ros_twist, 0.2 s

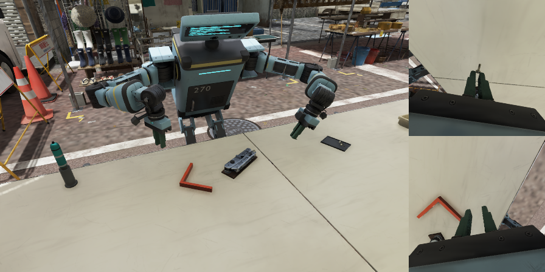R 447 -348 893, 0 -1 -100, -87 -49 1, 24. L 522 257 838, -11 -43 -90, 97 -23 -2, 8. Base. Camera 1265 -419 1413, -81 26 -52, 32 95 -3

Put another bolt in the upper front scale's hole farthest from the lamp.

right_twist: {linear: {x: 0.000, y: 0.000, z: 0.000}, angular: {x: 0.00, y: 0.00, z: 0.00}}
right_gripper: {position: 0.024}
left_twist: {linear: {x: -0.048, y: -0.223, z: 0.023}, angular: {x: -0.54, y: 0.16, z: -0.42}}
left_gripper: {position: 0.000}
cmd_vel: {linear: {x: 0.000, y: 0.000}, angular: {z: 0.00}}
